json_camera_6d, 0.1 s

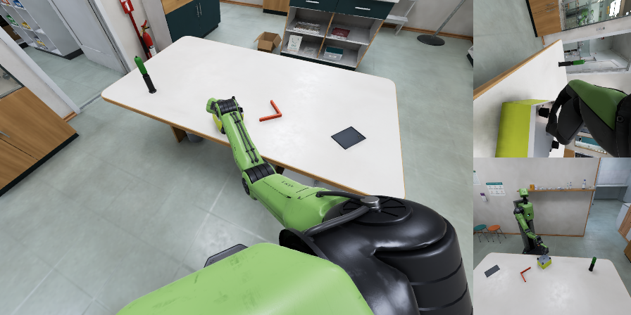R -75 -223 826, 31 -15 94, -90 -36 24, 0, tips 18 41 106, 19 53 107, 6 43 69, -10 41 61. Base. Head -22 56. Camera 1435, 0 -56 -83
{"arm": {"position": [-0.075, -0.223, 0.826], "rotation": [-0.303, 0.922, 0.241, -0.903, -0.359, 0.238], "gripper": 0.000, "thumb": [0.018, 0.041, 0.106], "index": [0.019, 0.053, 0.107], "middle": [0.006, 0.043, 0.069], "ring": [-0.010, 0.041, 0.061]}, "base": [0.000, 0.000, 0.000], "head": [-0.385, 0.977]}

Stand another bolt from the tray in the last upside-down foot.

{"arm": {"position": [-0.076, -0.224, 0.824], "rotation": [-0.252, 0.912, 0.322, -0.921, -0.329, 0.211], "gripper": 0.000, "thumb": [0.018, 0.042, 0.105], "index": [0.020, 0.052, 0.106], "middle": [0.006, 0.043, 0.069], "ring": [-0.010, 0.041, 0.061]}, "base": [0.000, 0.000, 0.000], "head": [-0.385, 0.975]}
